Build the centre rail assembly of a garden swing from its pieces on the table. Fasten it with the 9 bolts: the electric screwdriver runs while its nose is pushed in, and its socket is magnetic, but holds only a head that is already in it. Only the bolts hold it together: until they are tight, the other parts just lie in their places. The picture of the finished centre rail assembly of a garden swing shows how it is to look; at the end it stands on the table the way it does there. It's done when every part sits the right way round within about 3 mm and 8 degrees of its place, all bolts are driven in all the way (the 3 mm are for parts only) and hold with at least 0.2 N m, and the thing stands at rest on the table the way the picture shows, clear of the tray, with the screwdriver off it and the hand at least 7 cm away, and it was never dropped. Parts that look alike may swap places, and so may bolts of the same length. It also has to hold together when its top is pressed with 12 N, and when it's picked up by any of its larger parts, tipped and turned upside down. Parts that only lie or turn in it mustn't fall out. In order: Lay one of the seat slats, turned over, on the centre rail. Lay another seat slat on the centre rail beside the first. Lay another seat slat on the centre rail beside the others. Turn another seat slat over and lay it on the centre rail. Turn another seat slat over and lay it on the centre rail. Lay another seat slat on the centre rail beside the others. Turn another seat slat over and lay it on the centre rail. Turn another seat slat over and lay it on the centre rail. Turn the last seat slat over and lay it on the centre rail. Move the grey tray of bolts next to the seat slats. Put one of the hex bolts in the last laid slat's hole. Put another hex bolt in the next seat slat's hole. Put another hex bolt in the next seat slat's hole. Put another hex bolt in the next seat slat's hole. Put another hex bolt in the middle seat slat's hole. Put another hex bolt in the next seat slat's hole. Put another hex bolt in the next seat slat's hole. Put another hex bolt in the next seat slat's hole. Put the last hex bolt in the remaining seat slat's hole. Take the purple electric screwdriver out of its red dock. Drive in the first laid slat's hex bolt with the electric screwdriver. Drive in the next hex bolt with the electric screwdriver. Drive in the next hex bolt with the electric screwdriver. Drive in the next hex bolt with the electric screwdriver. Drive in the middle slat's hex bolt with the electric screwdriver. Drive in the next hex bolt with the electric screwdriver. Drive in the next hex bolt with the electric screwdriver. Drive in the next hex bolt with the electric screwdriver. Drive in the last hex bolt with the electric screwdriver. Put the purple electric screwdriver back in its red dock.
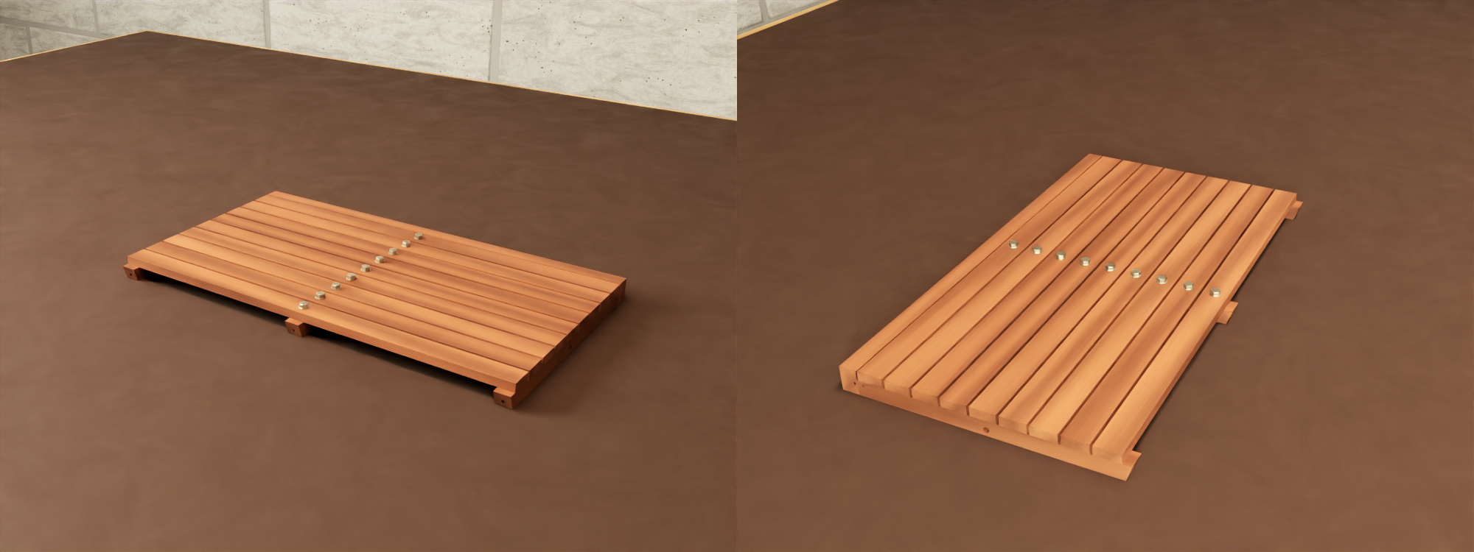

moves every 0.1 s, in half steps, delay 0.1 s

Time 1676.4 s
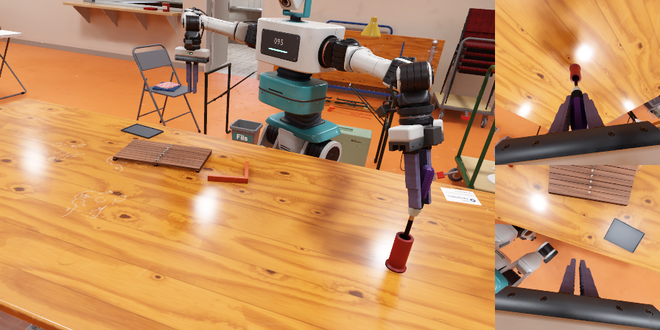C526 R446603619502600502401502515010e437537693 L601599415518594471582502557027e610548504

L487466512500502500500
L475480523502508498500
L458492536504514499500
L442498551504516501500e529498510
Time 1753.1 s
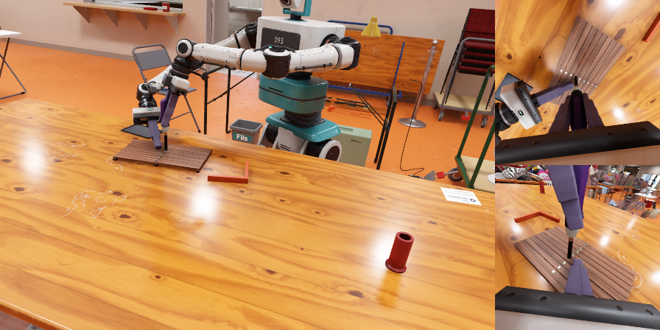C526 R425637551537554425410500456000e440579665 L431614548468594488542502409027e524552536

hold
L500502502
L500504500
L500508500
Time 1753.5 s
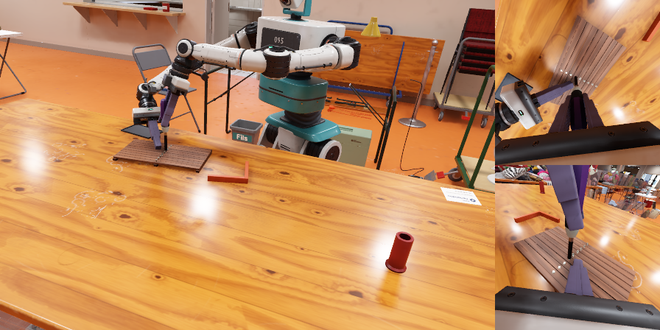C526 R425637551537554425410500456000e440579665 L431614548468594487542502409027e524552536

L500510500
L500512500
hold
L500510500
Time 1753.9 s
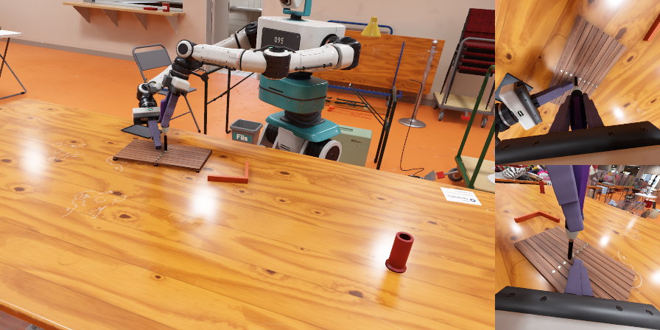C526 R425637551537554425410500456000e440579665 L431615548468594487542502409027e524552537

hold
L500512500
hold
hold
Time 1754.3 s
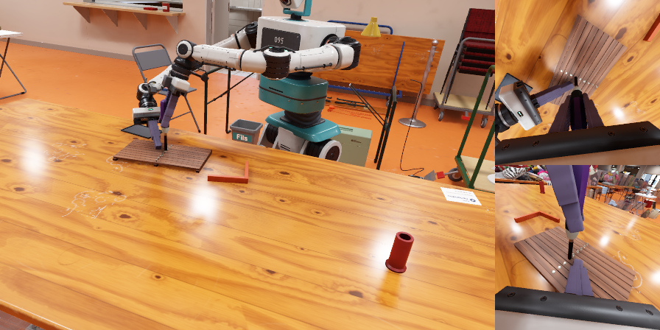C526 R425637551537554425410500456000e440579665 L431615548468594487542502409027e524553537

L498510498
hold
hold
hold
